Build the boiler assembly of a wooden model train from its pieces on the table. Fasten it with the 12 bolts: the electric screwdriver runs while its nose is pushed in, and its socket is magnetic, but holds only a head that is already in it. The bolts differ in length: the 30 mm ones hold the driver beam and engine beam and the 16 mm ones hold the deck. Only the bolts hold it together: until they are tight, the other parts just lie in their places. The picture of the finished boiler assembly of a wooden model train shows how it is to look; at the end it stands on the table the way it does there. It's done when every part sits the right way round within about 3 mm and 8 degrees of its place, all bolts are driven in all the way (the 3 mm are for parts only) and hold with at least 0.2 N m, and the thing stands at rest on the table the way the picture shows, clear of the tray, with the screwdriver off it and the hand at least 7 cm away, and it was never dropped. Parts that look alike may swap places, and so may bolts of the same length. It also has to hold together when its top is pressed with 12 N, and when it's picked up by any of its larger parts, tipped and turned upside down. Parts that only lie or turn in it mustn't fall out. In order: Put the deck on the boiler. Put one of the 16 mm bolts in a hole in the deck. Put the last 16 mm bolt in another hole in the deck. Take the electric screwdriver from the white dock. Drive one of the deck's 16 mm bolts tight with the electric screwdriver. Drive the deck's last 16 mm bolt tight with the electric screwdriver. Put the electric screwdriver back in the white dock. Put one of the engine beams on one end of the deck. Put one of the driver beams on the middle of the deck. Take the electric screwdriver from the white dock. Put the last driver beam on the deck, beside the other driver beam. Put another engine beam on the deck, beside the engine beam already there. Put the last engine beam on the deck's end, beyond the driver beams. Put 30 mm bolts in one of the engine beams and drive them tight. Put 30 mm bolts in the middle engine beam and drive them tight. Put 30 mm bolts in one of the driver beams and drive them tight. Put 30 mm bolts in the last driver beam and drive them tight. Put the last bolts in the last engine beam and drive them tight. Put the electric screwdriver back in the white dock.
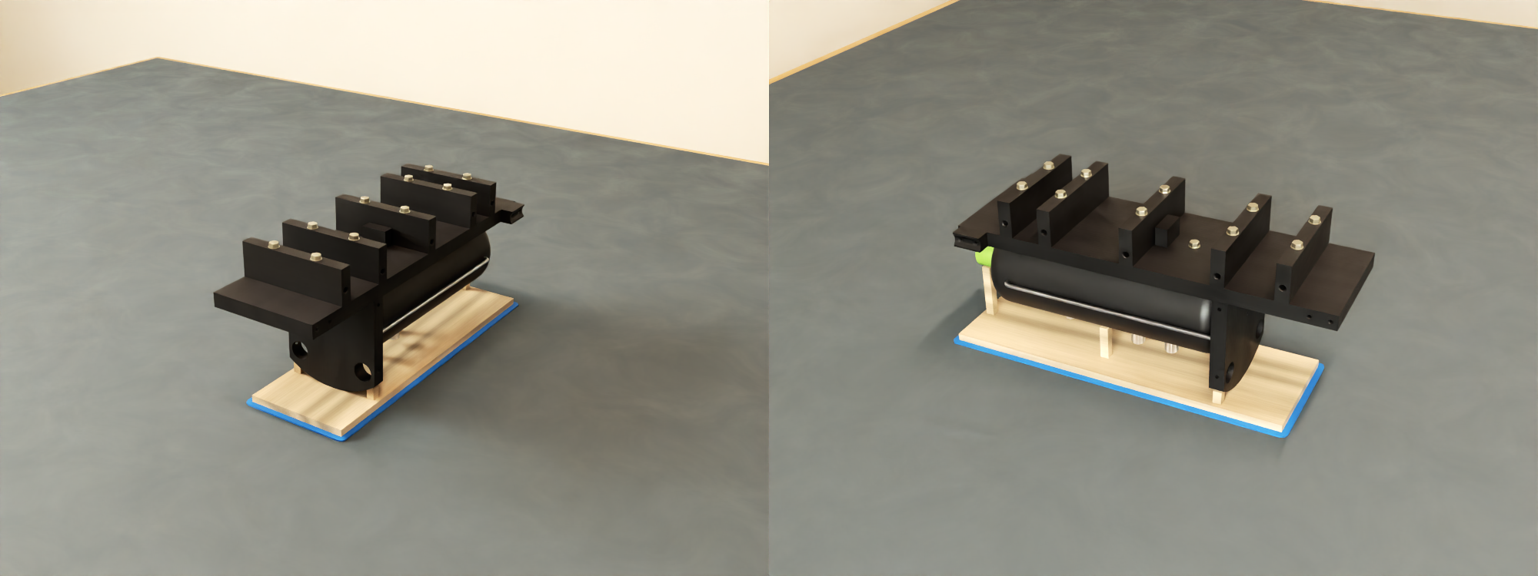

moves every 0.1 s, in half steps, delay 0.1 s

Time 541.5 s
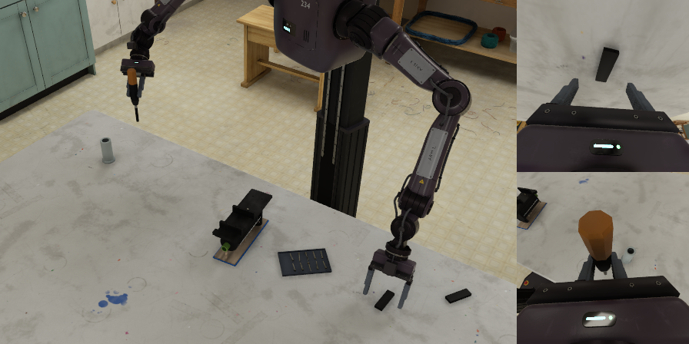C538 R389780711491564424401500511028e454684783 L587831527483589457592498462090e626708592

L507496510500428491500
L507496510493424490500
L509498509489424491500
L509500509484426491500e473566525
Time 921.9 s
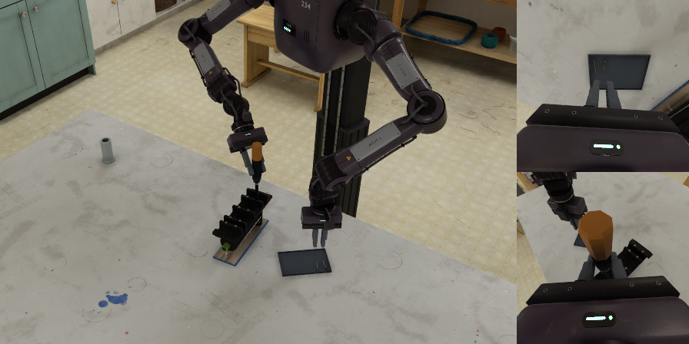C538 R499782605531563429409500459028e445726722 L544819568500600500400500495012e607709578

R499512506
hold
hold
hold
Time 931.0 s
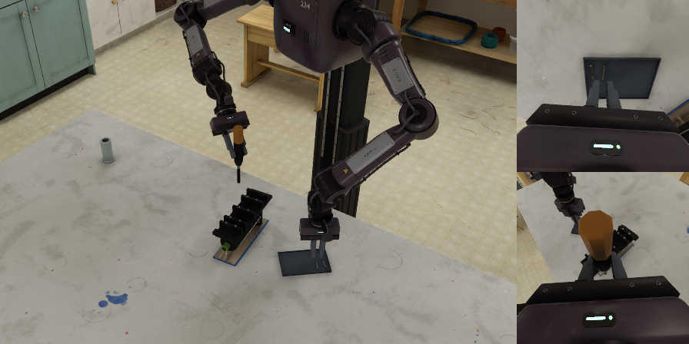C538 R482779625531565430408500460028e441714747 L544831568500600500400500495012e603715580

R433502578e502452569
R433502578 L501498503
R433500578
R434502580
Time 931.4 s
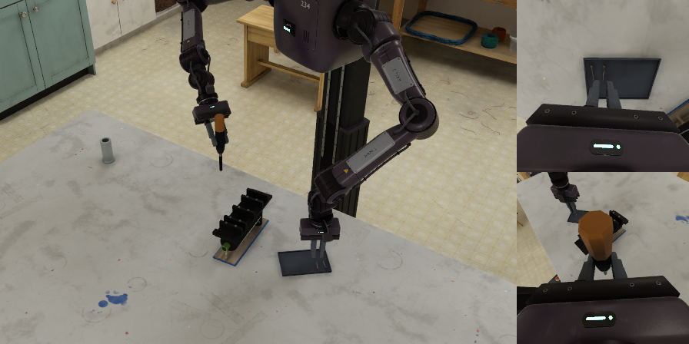C538 R467779642531565430409500460028e443704762 L544830568500600500400500495012e603715580

R435502578
R436502577
R436502575
R439502569
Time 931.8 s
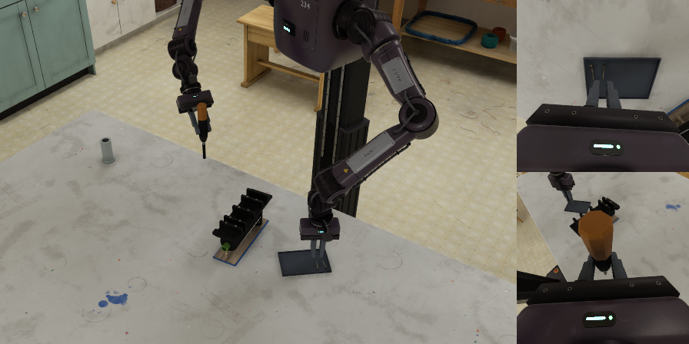C538 R452780659531565430409500460028e447695773 L544830568500600500400500495012e603715580

R449500561
R465498544
R480498526
R493498512
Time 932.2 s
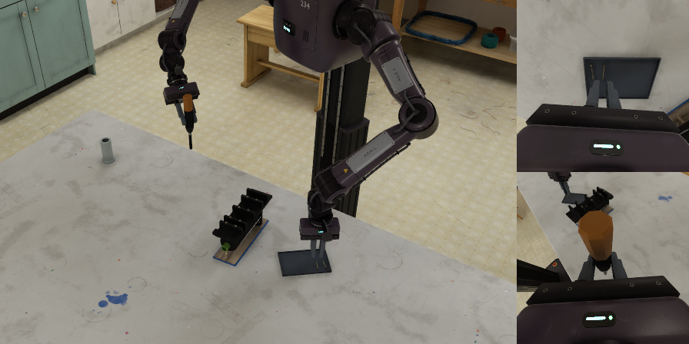C538 R442780670531565430409500459028e449691777 L544830568500600500400500495012e603715580

hold
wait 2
R502498501
hold
hold
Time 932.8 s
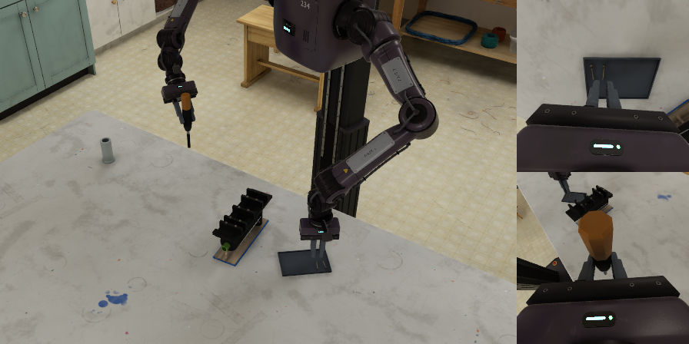C538 R441780671531565430409500460028e449691777 L544830568500600500400500495012e603715580

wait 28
L502502496
L503506484
L504512471
L503514469
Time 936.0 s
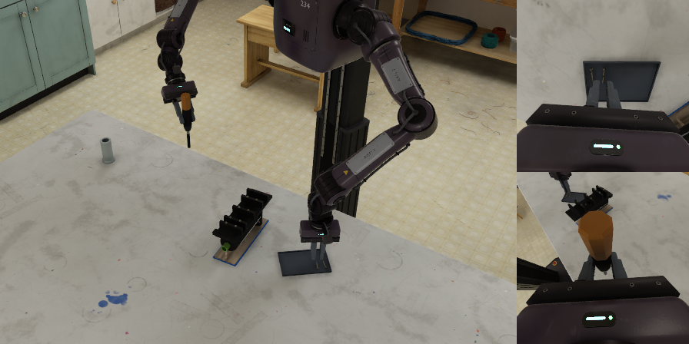C538 R441780671531565430409500460028e449691777 L544832565500600500400500495012e602716580

L502514475500502500500
L502512486
L502512495
L502512501
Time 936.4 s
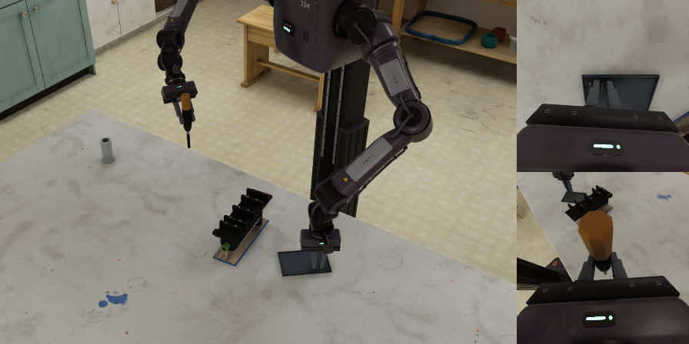C538 R441780671531565430409500460028e449691777 L544835561500600500400500496012e600718580

L502510501
hold
L502500501
L501500503500500500495
hold
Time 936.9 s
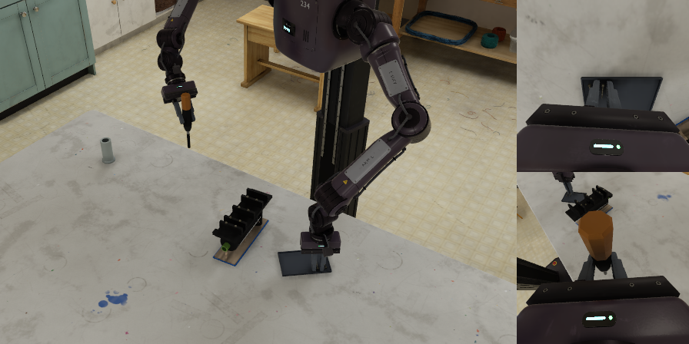C538 R441780671531565430409500460028e449691777 L544837561500600500400500496012e599719580

hold
hold
hold
L502498501500500500497
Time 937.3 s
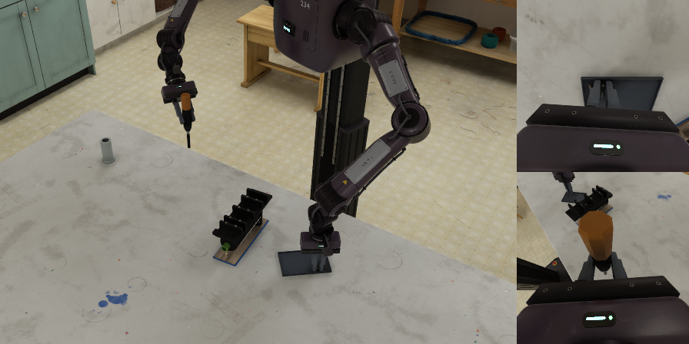C538 R441780671531565430409500460028e449691777 L544837561500600500400500496006e599719580

hold
hold
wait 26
L500492500
L499476502499500502500
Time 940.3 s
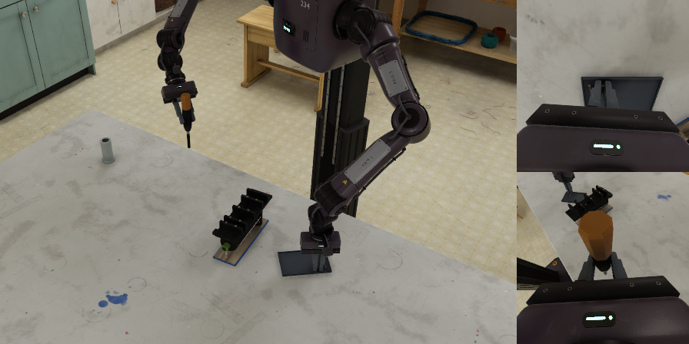C538 R441780671531565430409500460028e449691777 L544836561500600500400500496006e599719580

L495458507499506506500
L483446523502520516500
L468442538503534528500
L456438550501544538500
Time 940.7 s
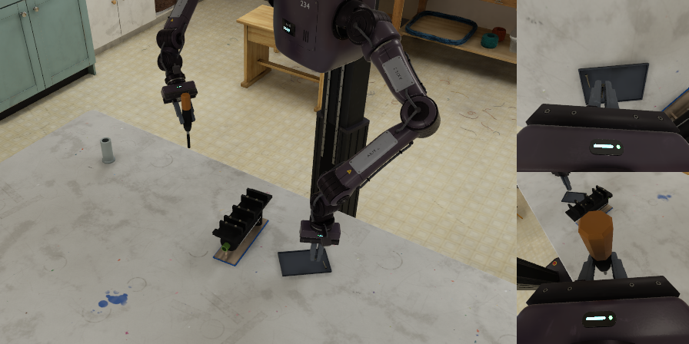C538 R441780671531565430409500459028e449691777 L540826565489599502401488510006e606711579

L451436557499548543500
L448442562493550545500
L445448565489552550500
L442450568483554554500
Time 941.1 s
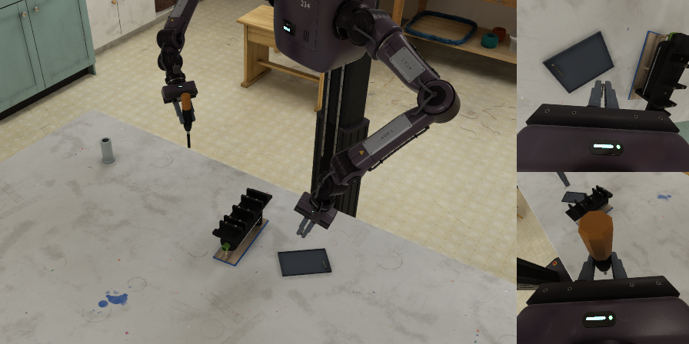C538 R441780671531565430409500460028e449691777 L528813579458590507421459547006e615700579

L441452570478552556500
L441456570472548558500
L443458569467546560500
L443458571463542560500
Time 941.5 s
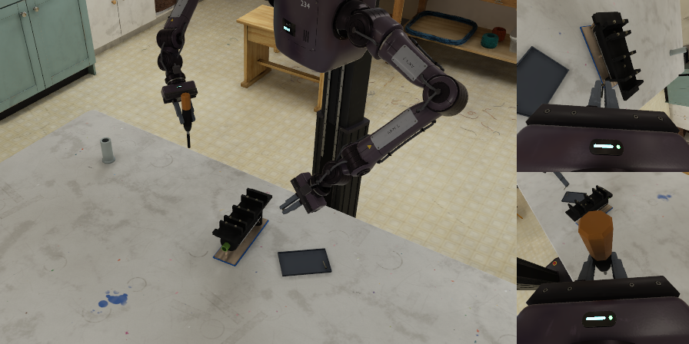C538 R441780671531565430409500460028e449691777 L515803594427567513467448579006e617700581

L444460567461536559500
L448468562460528557500
L452478560461522555500
L454486559460518552500
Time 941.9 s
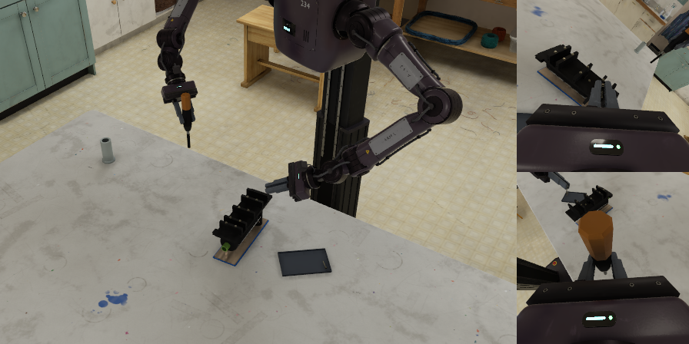C538 R441780671531565430409500460028e449691777 L503796608408536517505469595006e615713585

L458494556460514550500
L467510551465510544500
L475522537473506532500
L489528519486502516500
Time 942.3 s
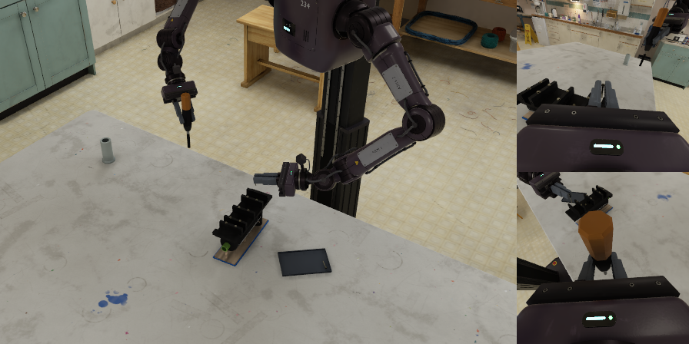C538 R441780671531565430409500460028e449691777 L495797619402510519519499598006e609729594

L498526505496500505500
L503516499
L503504499
hold
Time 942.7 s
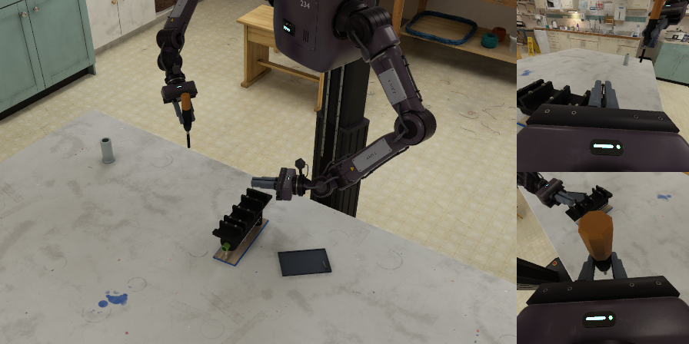C538 R441780671531565430409500460028e449691777 L495801619402508518519502598006e607732596

hold
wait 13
L503500499499500502500
L504500500
L504500500
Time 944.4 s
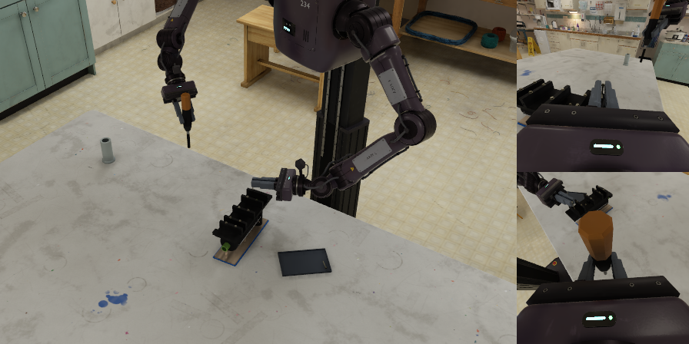C538 R441780671531565430409500460028e449692777 L495801619402507518519502598006e607732596

L504502500
L502504501
L502504501
L503502499
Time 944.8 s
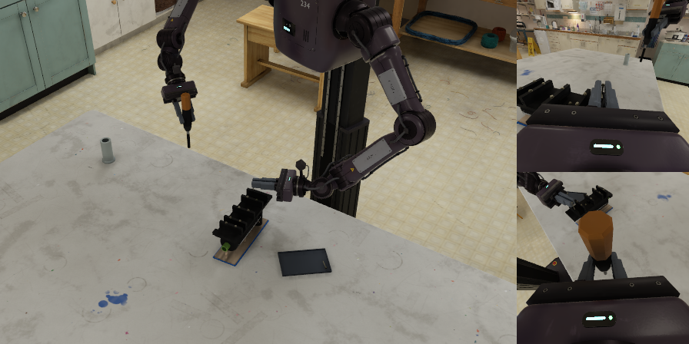C538 R441780671531565430409500460028e449692777 L495802619402507519519502598006e607733596

L503502499
L502502501
L502502501
L502502501
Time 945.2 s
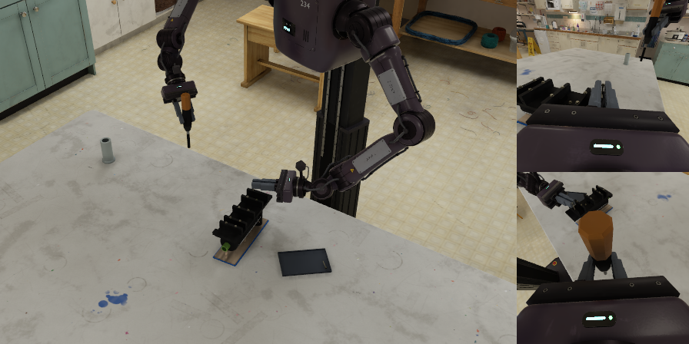C538 R441780671531565430409500460028e449692777 L495803619402507518519502598006e606733597

hold
hold
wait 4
L503502499
L503508499
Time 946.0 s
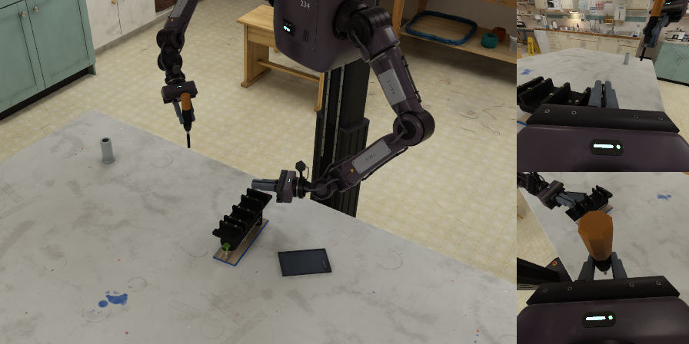C538 R441780671531565430409500460028e449692777 L495803619402507518519502598006e606734597

L502512501
L502514501
L502510501500500500506
hold
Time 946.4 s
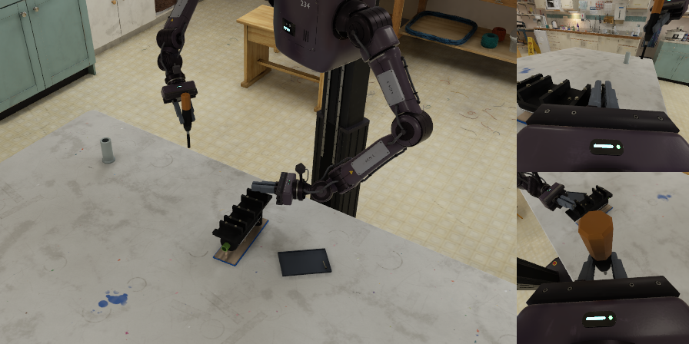C538 R441780671531565430409500460028e449692777 L495806619402507518519502598006e605735598

L503500499
hold
hold
hold
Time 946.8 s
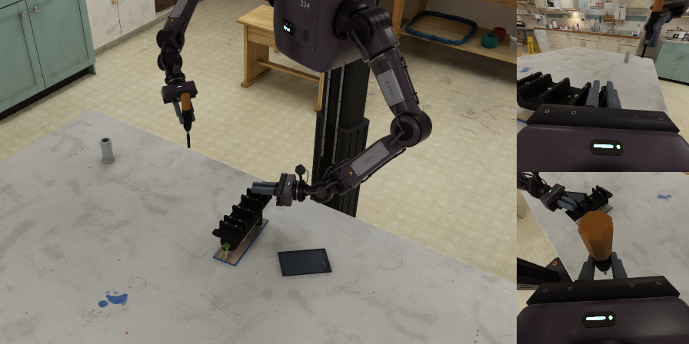C538 R441780671531565430409500460028e449692777 L495806619402507518519502598012e605735598

hold
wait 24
L513488499
L526476496
L535468489507498494500
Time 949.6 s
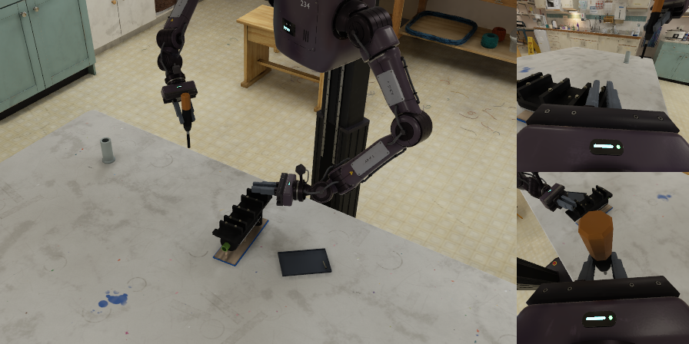C538 R441780671531565430409500460028e449692777 L496805619402508518519502598012e607733597

L540464483515498485500
L543484471526496470500
L543510462536494457500
L542524459541488451500
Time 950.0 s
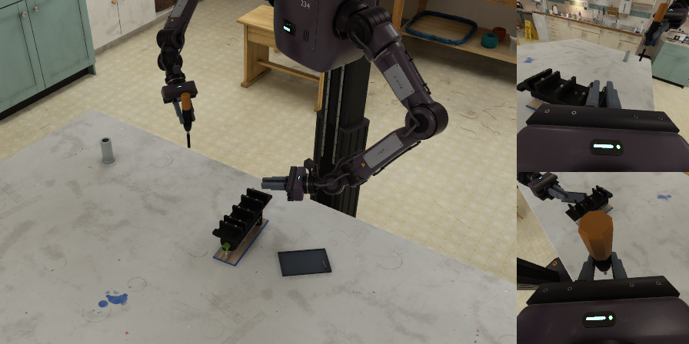C538 R441780671531565430409500460028e449692777 L505800613404522518515484598012e615720589

L543528458542484449500
L545528458540480448500
L544528454539474447503
L550530452538468443500
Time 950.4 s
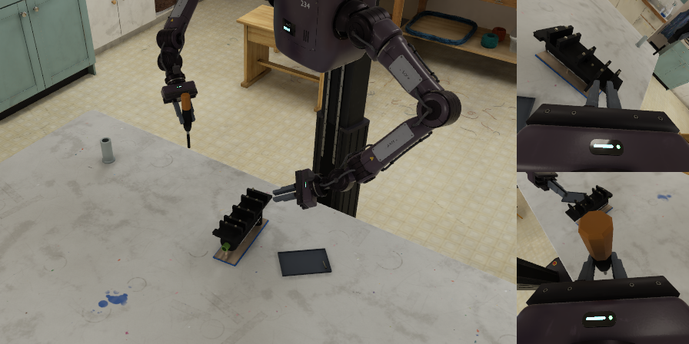C538 R441780671531565430409500460028e449692776 L514807604416552517489453587012e617708584

L553530449537462440500
L553528449535458441500
L554528447530454441503
L554528447524450441495
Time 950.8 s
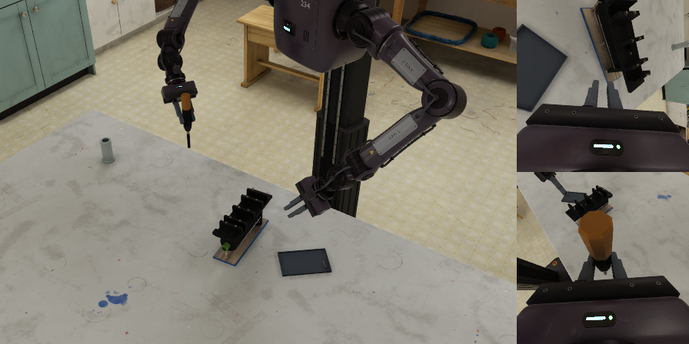C538 R441780671531565430409500460028e449692777 L525813592442580515443447562015e617702581

L554526447519448443500
L551524453513448447500
L550520456509448449505
L549518458504448451500
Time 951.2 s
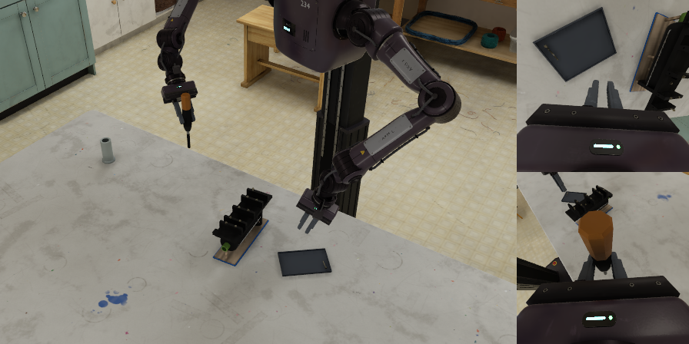C538 R441780671531565430409500460028e449691777 L537819581475596509407473526010e612706580

L547518457499450454500e456540491
L544524460495452456500
L539530465493456462500
L527534479493472475500
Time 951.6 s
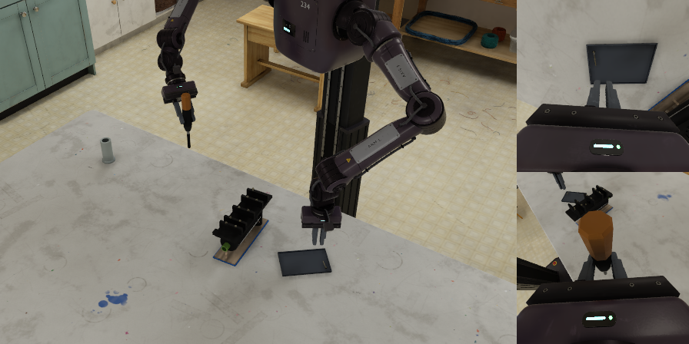C538 R441780671531565430409500460028e449692777 L547824571506600504401506489010e603714579

L511534494497488488500
L504524500
hold
hold
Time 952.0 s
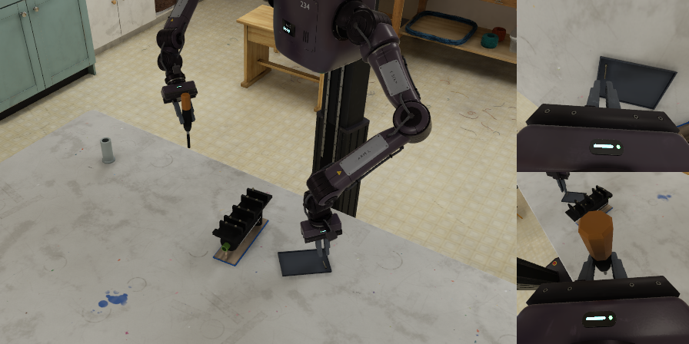C538 R441780671531565430409500460028e449692777 L549830569514599503403515479010e599718579

hold
hold
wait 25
L502502495
L504510480
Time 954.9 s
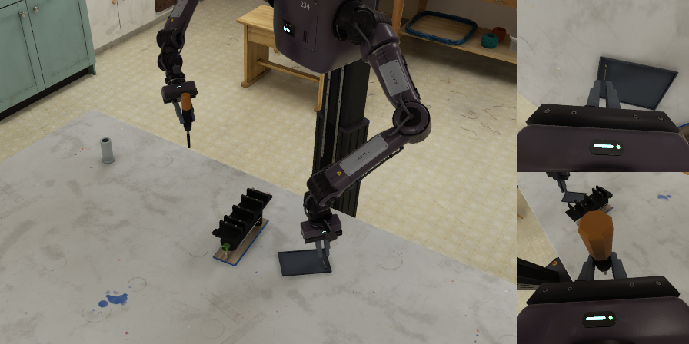C538 R441780671531565430409500460028e449692777 L549830569514599503403514480010e599719579

L507514470501502503500
L507514468
L506514476
L503514488
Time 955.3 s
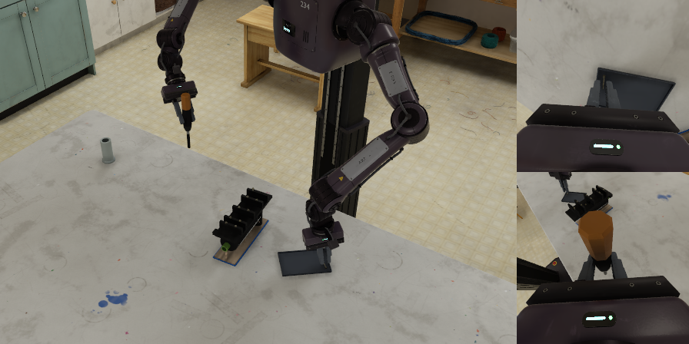C538 R441780671531565430409500460028e449692777 L550833563513599503403514481010e597720579

L503512497
L504512502
L503510503
hold
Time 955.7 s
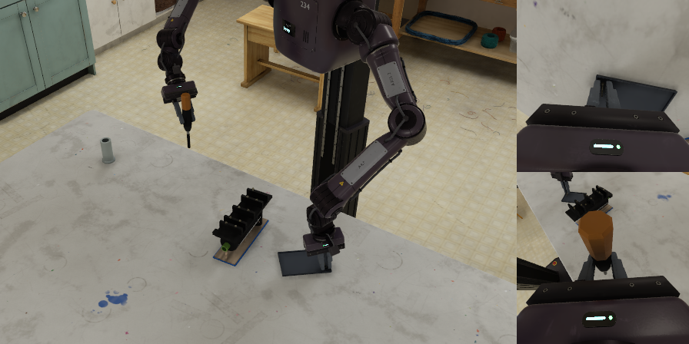C538 R441780671531565430409500460028e449692777 L550836562513599503403514481010e596721580

hold
L502500501500500500496
hold
L502500501500500500496
hold
L500502500499500502497
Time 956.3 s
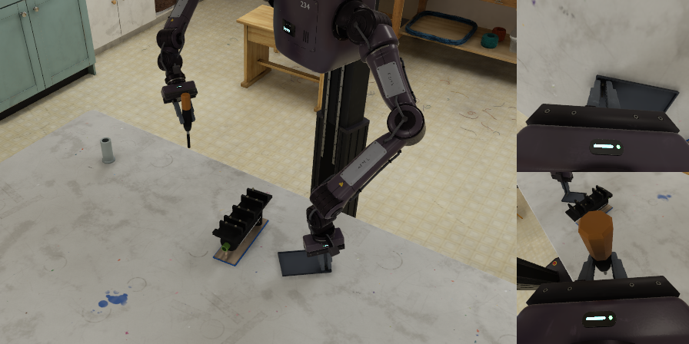C538 R441780671531565430409500460028e449692777 L551836562514599503403514481006e596721580

hold
hold
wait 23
L502500501
L502486501
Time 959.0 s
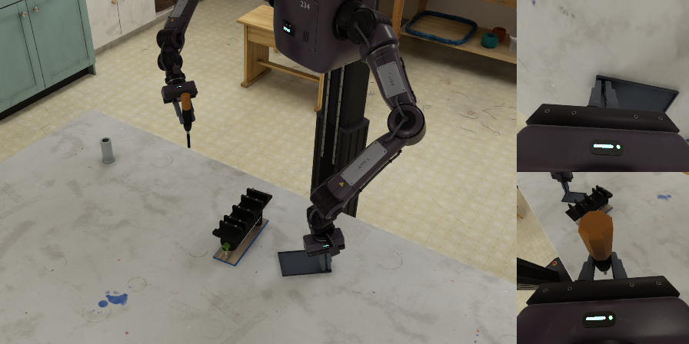C538 R441780671531565430409500460028e449692777 L550836562513599503403514481006e597721580

L498466504499502502500
L486458516500516515500
L469462535500532530500
L459466548497542540500
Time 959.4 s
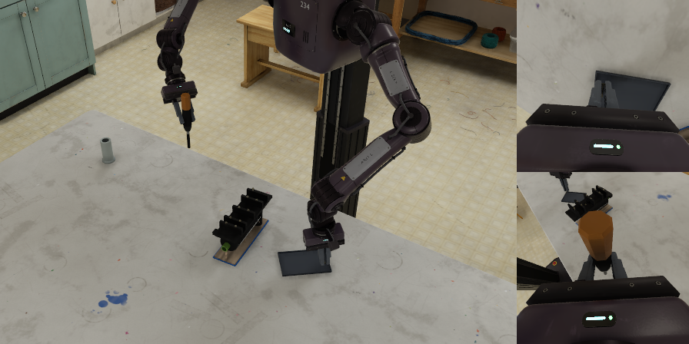C538 R441780671531565430409500459028e449692777 L548830564506600502401506489006e604714579

L454466554493548545500
L452468555491548546500
L447466555485548548500
L445464556477550551500
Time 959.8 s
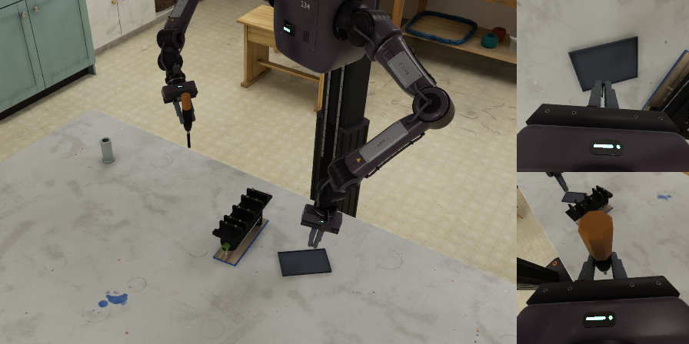C538 R441780671531565430409500460028e449692777 L537822576473596500407474525006e614704580

L443460560472552553500
L442458562465550555500
L444456563461548555500
L446454564456544555500
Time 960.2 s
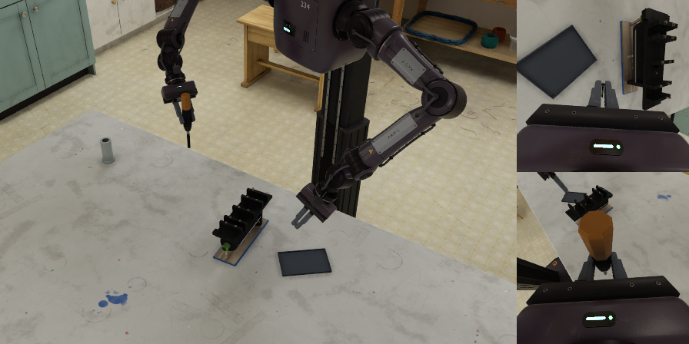C538 R441780671531565430409500460028e449692777 L525814589438578497439453564006e618703582

L447454562452538555500
L450458559450530550500
L453462556449524545500
L456462555449520545500
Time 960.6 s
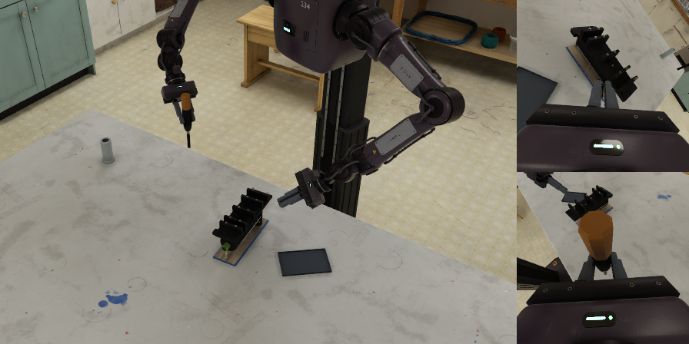C538 R441780671531565430409500460028e449692777 L513804602412547495476466591006e618714588

L457460553449516545500
L463472549454512541500
L469488541459508534500
L482508527473504521500
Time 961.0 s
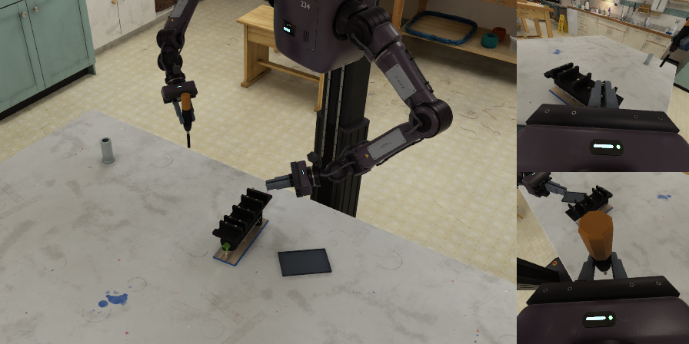C538 R441780671531565430409500460028e449692777 L504797613401515494493497600006e613729596

L493524510490500509500
L502522501
hold
hold
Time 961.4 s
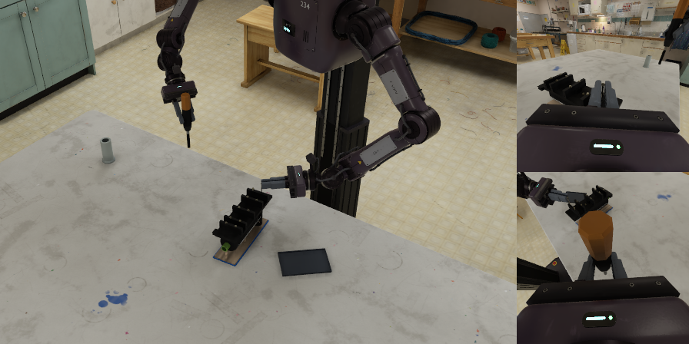C538 R441780671531565430409500460028e449692777 L502801615400508494494505600006e611734600

hold
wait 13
L502500501
L504502500
L504504500499500502500
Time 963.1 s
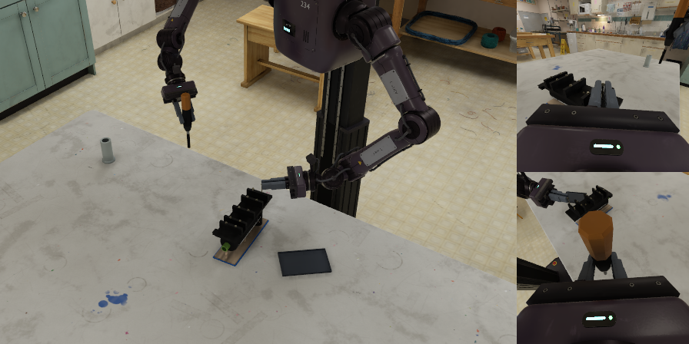C538 R441780671531565430409500460028e449692777 L502801615401508494494505600006e611734600

hold
L502502501
L503504499
hold
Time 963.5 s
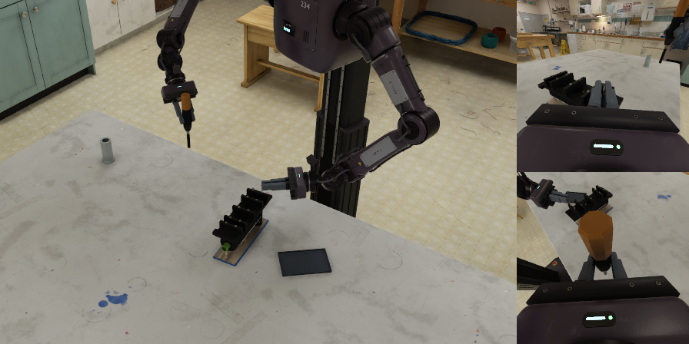C538 R441780671531565430409500460028e449692777 L502802615400507494494505600006e610735601

L502502501
L502504501
hold
L502502501
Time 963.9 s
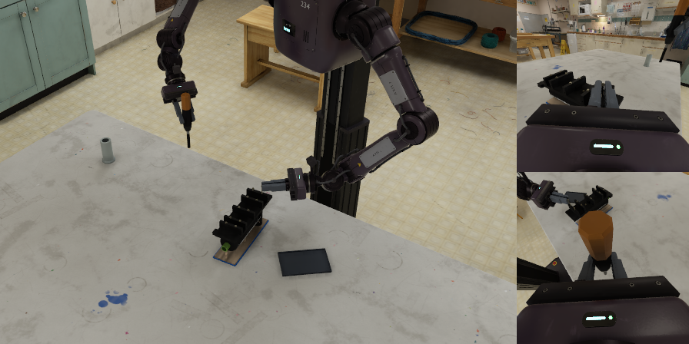C538 R441780671531565430409500460028e449692777 L502803615400507494494505600006e610735601

hold
hold
hold
hold
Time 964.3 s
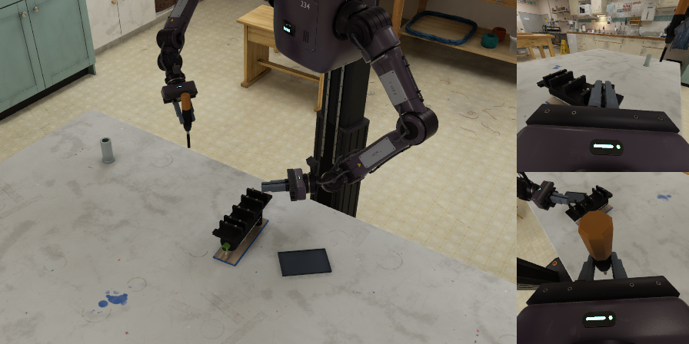C538 R441780671531565430409500460028e449692777 L502803615400507494494505600006e610735601

hold
hold
L503500499
L503506499
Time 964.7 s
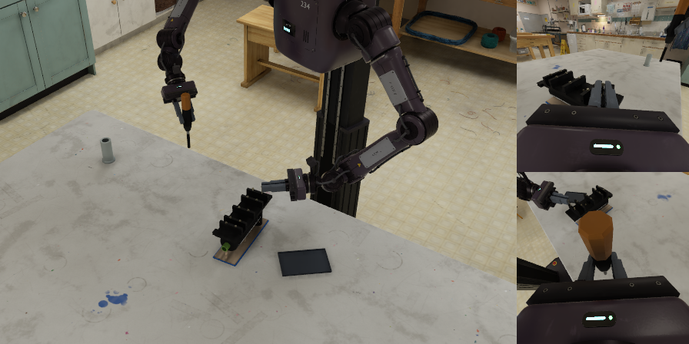C538 R441780671531565430409500460028e449692777 L502803615400507494494505600006e610735601

L502512501
L502512501
L503510499500500500514
L503506499500500500506
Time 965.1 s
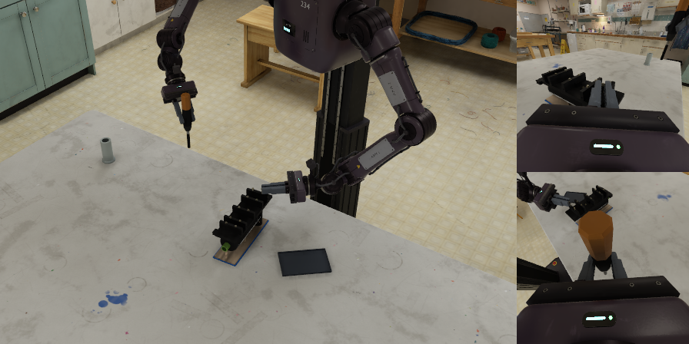C538 R441780671531565430409500460028e449692777 L502806615400507494494505600006e609737603

hold
hold
hold
hold
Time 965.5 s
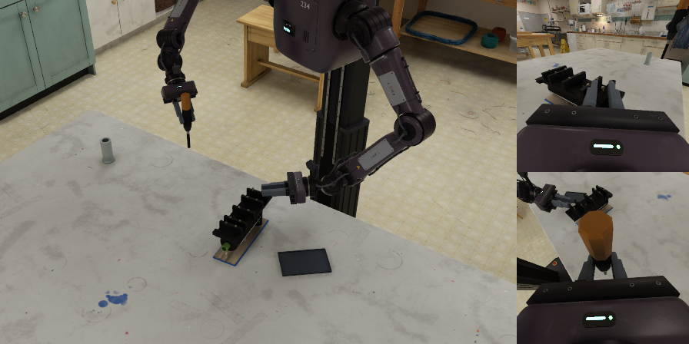C538 R441780671531565430409500460028e449692777 L502806615400507493494505600012e609737603

hold
hold
hold
hold
